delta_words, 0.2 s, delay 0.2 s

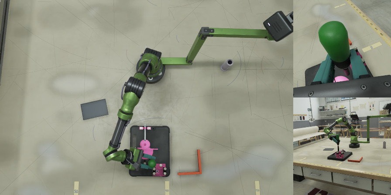R 29 1165 -104, 81 55 -21, -26 0 -97, 36. Camera 1364, 1 98 18, 100 -1 0

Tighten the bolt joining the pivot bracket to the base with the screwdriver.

R right 48 up 1 near 27 tipright 1 close 15
